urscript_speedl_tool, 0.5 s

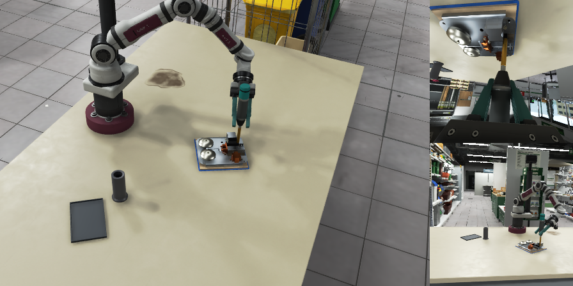R 150 933 1222, -2 57 -82, 100 0 -2, 33. Camera 1820, 4 64 77, 100 -7 0

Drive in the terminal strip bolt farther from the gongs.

speedl(in_tool([0.006, -0.001, 0.005, 0.00, 0.00, 0.00]), a=5)
rq_move(255)
